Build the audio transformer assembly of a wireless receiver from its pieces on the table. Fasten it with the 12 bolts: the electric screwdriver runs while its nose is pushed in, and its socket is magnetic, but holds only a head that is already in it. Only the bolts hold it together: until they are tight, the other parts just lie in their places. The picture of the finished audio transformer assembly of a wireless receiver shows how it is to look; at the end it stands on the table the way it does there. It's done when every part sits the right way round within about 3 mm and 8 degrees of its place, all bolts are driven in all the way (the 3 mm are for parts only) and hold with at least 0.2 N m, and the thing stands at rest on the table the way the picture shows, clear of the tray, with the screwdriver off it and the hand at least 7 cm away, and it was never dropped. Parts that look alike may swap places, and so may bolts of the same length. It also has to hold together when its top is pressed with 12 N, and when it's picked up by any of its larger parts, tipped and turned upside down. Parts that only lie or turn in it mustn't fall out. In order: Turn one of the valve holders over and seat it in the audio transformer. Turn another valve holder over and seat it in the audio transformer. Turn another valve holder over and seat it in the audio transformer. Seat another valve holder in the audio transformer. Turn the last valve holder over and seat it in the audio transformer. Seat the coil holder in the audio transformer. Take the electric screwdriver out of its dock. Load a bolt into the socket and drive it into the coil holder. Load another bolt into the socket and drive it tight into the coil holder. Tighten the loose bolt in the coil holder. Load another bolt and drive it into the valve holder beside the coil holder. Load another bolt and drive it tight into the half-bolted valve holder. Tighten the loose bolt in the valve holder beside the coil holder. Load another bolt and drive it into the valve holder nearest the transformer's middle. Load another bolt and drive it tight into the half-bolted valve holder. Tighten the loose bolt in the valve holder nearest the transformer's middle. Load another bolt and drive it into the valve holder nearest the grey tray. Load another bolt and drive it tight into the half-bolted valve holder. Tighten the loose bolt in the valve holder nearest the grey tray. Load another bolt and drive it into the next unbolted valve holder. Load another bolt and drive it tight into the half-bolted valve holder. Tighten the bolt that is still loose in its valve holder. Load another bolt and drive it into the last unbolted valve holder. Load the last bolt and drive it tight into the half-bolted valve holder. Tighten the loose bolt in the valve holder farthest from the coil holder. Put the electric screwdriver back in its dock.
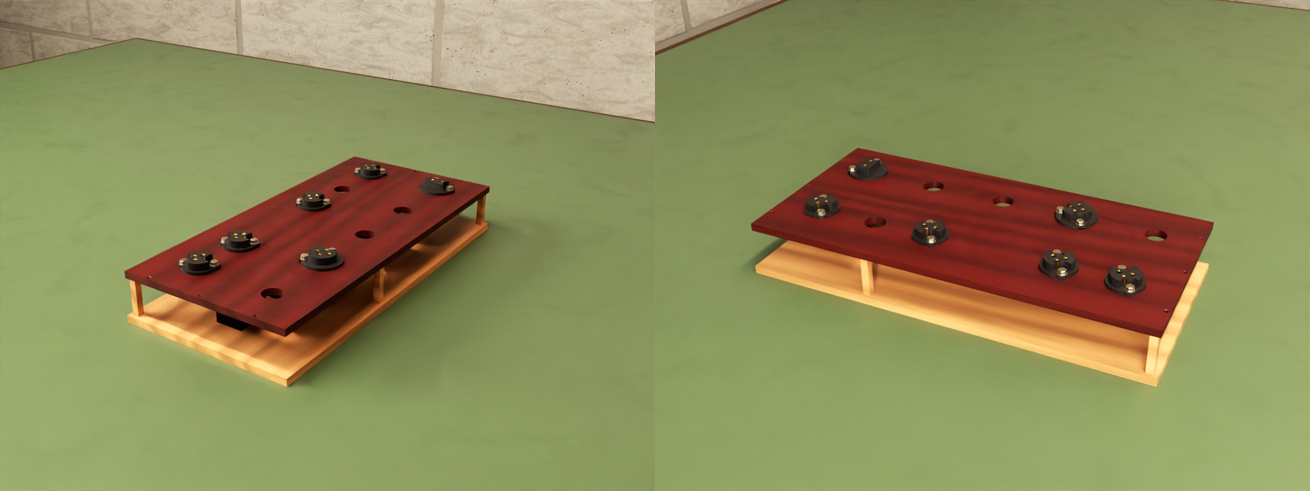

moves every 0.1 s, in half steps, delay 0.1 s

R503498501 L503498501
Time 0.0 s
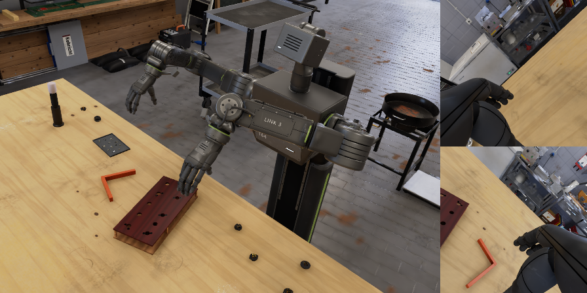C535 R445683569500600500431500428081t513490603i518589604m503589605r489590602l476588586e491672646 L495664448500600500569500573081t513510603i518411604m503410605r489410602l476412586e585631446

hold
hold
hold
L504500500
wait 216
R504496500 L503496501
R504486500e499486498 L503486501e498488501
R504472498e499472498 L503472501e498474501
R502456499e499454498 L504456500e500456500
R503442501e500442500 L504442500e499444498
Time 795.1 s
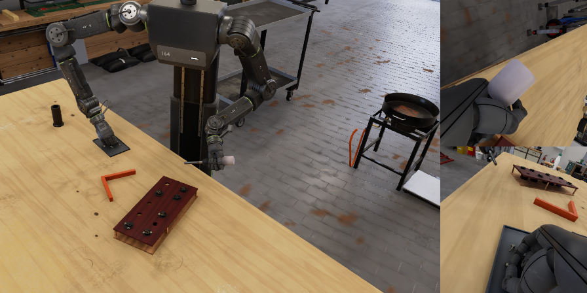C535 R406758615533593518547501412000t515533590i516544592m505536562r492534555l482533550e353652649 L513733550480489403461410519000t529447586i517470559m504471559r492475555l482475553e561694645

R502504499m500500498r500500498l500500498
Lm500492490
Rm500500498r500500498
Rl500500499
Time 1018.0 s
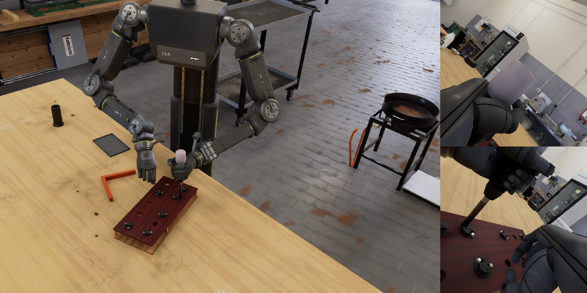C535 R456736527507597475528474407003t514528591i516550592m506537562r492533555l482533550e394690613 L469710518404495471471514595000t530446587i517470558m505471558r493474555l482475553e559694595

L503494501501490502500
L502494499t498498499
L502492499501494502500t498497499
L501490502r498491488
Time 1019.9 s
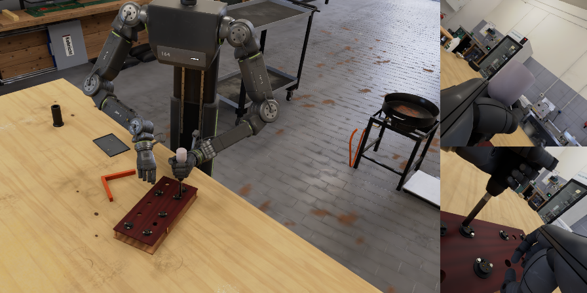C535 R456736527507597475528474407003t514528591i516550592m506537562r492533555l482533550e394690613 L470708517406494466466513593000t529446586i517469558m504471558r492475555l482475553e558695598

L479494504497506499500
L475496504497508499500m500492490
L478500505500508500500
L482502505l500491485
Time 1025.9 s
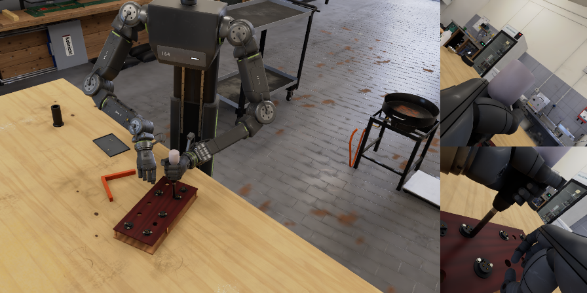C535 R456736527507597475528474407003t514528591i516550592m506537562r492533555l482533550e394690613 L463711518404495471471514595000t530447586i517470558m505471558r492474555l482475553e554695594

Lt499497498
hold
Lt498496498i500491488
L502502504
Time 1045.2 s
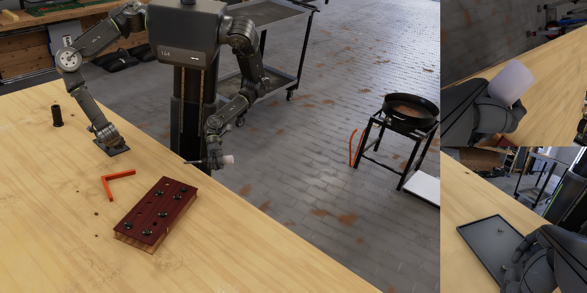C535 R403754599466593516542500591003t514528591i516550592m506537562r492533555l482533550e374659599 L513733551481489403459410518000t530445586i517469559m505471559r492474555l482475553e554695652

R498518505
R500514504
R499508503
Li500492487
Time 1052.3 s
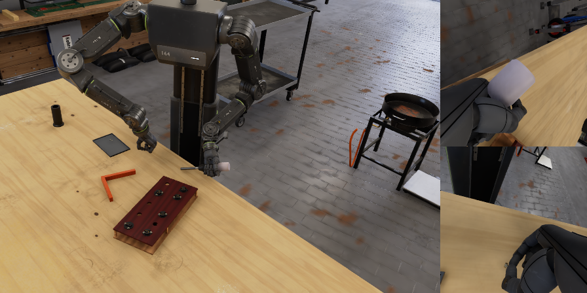C535 R440750592465593502590534527000t515533590i516544592m506537558r492535552l482534547e375661599 L510742551480488403460410519000t530445586i517469559m505471559r492474555l482475553e550697650

R544494489490546489500 L497500504
R539496489492546488500 L497500504
R538494487494546488500 L497502504
R537494485494544488500 L497502504
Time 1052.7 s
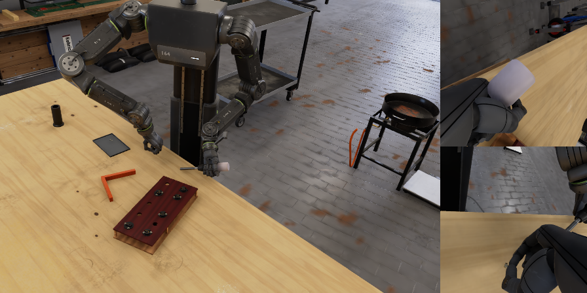C535 R448749590471596506596529500000t515533590i516544592m506537558r492535552l482534547e375665602 L509742551480488403460410519000t530445586i517469559m505471559r492474555l482475553e550697650

R536494486494544488500 L497502504
R533496485494544488500
R533498485495544487500 L497500504
R531502486495544487500 Ll500492485
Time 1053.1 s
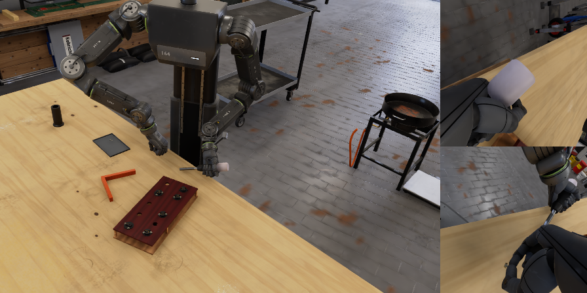C535 R454748587480598510594522474000t515533590i516544592m506537558r492535552l482534547e375670606 L509742552480489403460410519000t530445586i517469559m505471559r492474555l482475553e549697650

R529504487497546486500 L496500502
R526506489497546486500
R525508487497546486500 L496502502
R525508487498544487500e513538534 L497502504m501492489
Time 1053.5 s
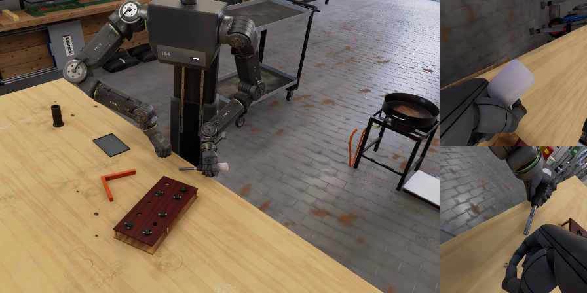C535 R459749585491599512585514450000t515533590i516543592m506537558r492535552l482534547e376676612 L508743552480489403460410519000t530445586i517469559m505471559r492474555l482475553e549697649

R525506487498544487500 L497502504
R523502488498544487500 L497500504
R520500487497546486500 L497500504r499491489e502500495
R516498487499546485500 L497500504m500492489
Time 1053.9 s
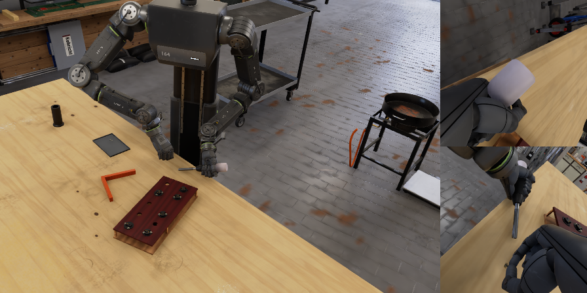C535 R464750582502599513570508429000t515533590i516543592m506537558r492535552l482534547e379683618 L508743552480489403460410519000t530445586i517469559m505471558r492474555l482475553e549698650

R514496488499544485500 L496500502
R514496488500544487500 L496500502
R514496488500544487500 L496500502m499492490
R512498489500546487500 L496502502i502492487e506502490
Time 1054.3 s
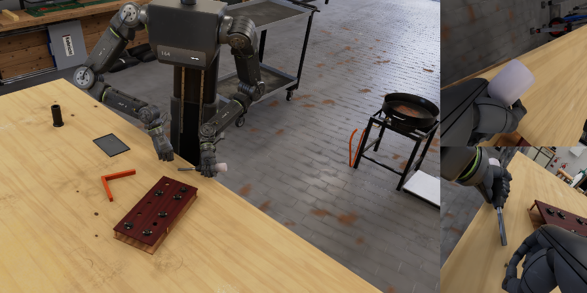C535 R467749580513598511550503413000t515533590i516543592m506537558r492535552l482534547e382688625 L507743552480488403460410519000t530445586i517469559m505471558r493474555l482475553e549698649

R511498487500546487500
R510502488500546487500
R508506489498544487500e532526540 L499500503
R505510493498544487500 Lr498491488
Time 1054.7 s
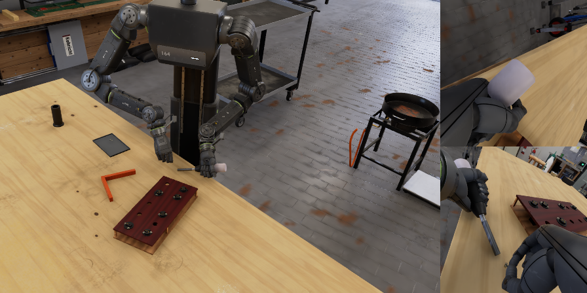C535 R469749577524597507525501403000t515533590i516543592m506537558r492535552l482534547e387693633 L507744552480488403460410519000t530445586i517469558m505471558r493474555l482475553e549698648

R504512494498546487500 L497500504
R503512496500546487500
R504512495499544489500 Li501492487
R504512495499542489500 L501500502
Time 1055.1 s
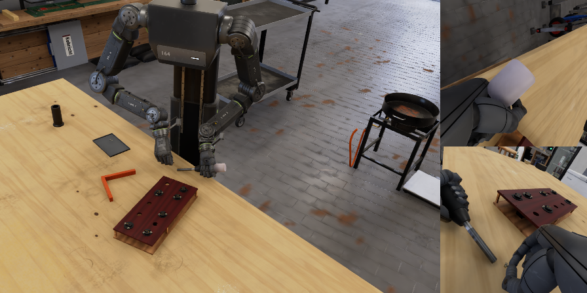C535 R470751576532595499499500400000t515533590i516543592m506537558r492535552l482534547e392697640 L506744552480488403460410519000t530445586i517469558m504471558r492474555l482475553e549698648

R504516495500536491500e537518528 L500500500
R504518498499526494500 Lr499491488
R502522499498516496500
R500524500499508498500
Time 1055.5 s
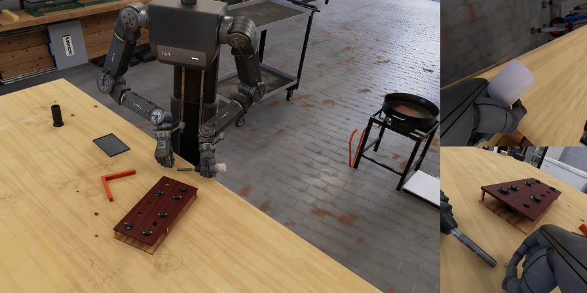C535 R470754575536593492479500402000t515533590i516543592m506537558r492535552l482534547e399701645 L506744552480489403461410519000t530445586i517469558m504471558r492474555l482475553e549698647

R500522500 L498500501
R500520500
R501514502
R501508502 L498500501
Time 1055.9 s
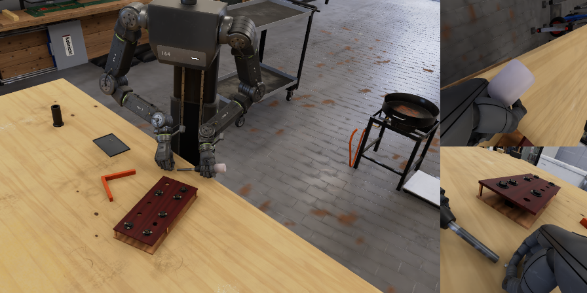C535 R470758574536593491477500403000t515533590i516543592m506537558r492535552l482534547e401701646 L506744552480489403461410519000t530445586i517469558m504471558r492474555l482475553e549698647

R501504502
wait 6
Lt499495497
hold
Ll501491485
hold
hold
Ll500492485
Li501491488
Lt499496498
Ll499492485
hold
hold
Lt498496497m500492490
Rt500504498i500497499m500500499l500500499
Rm500500498r500500498l500500498 L496498502
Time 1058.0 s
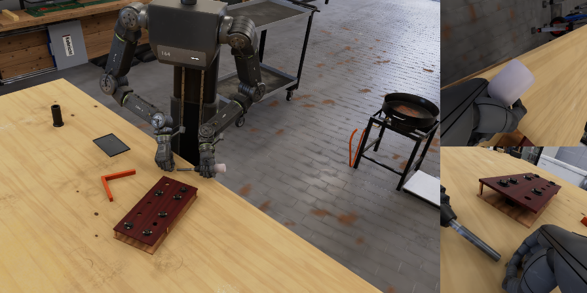C535 R471758575536593491477500403000t515533590i516543591m506537558r492535552l482534547e401701646 L506744552480489403461410518000t530445586i517469559m505471559r492474555l482475553e549698647

Rm500500497 L493498504
Ri501497498r500500498l500501498 L490500503
R500500500m500500498r500501498 L488500504
L488500504
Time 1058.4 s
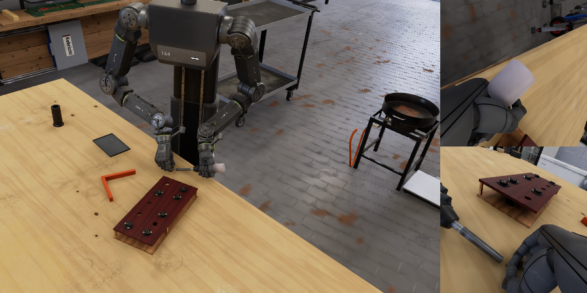C535 R471758575536593491477500403000t515533590i516543591m506537556r492535549l482534545e401701646 L505744552480489403461410519000t530445585i517469559m505471559r492474555l482475553e548698647

L488500504
L490500503i501492487
L490500503
Rt501504498 L490500503e500504491
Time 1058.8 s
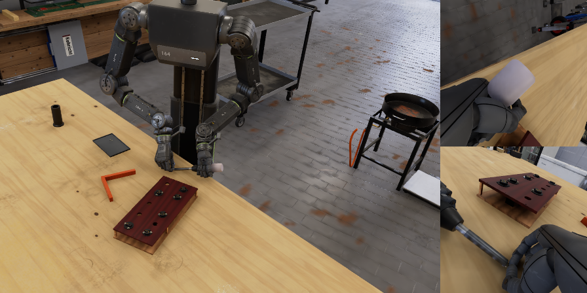C535 R471758574536593491477500403000t515533590i517543591m506537555r492536548l482535544e401701646 L503744553480489403461410518000t530445585i517469559m505471559r492474555l482475553e547699648

L488500504t499497498
R501500502 L487500505
L488500504
L490502503
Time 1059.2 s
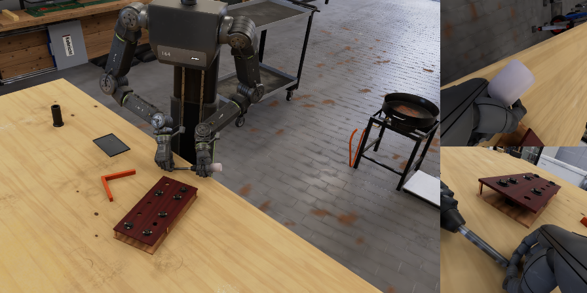C535 R470758575536593491477500403000t514533590i516544591m506537555r492536548l482535544e401701646 L502744553479489403461410519000t530445585i517469559m505471559r492474555l482475553e548699647

R503502501
Ri500496499
L498500501m500492489
L500500500l500492485
